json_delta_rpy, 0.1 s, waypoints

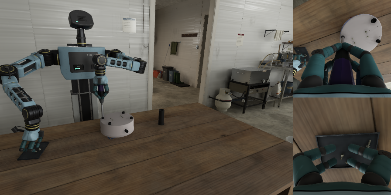R 491 -340 770, -7 -18 -98, -95 32 1, 24, tips 19 -20 109, 19 20 109, -19 20 109, -19 -19 109. L 414 48 1000, 0 -1 -100, 33 95 -1, 0, tips 20 6 128, 19 -7 129, -19 -7 129, -19 9 129. Base. Camera 1443 -146 1320, -86 42 -30, 43 90 2

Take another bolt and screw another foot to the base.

{"right": {"position": {"x": 0.1, "y": 0.1, "z": 0.7}, "rotation": {"roll": 0.2, "pitch": 0.0, "yaw": 0.7}, "thumb": {"thumb_x": 0.0, "thumb_y": 0.4, "thumb_z": -0.1}, "index": {"index_x": 0.0, "index_y": -0.3, "index_z": -0.1}, "middle": {"middle_x": 0.0, "middle_y": -0.3, "middle_z": -0.1}, "ring": {"ring_x": 0.0, "ring_y": 0.0, "ring_z": -0.1}}, "left": {"position": {"x": 1.6, "y": 4.7, "z": 0.0}, "rotation": {"roll": -0.5, "pitch": -0.1, "yaw": -0.7}, "thumb": {"thumb_x": -1.8, "thumb_y": -10.9, "thumb_z": -5.1}, "index": {"index_x": 0.0, "index_y": 20.3, "index_z": -11.8}, "middle": {"middle_x": 0.0, "middle_y": 19.9, "middle_z": -11.7}, "ring": {"ring_x": 0.0, "ring_y": -22.9, "ring_z": -13.0}}, "base": {"forward": -0.1, "left": -0.7, "turn_left": 0.0}}
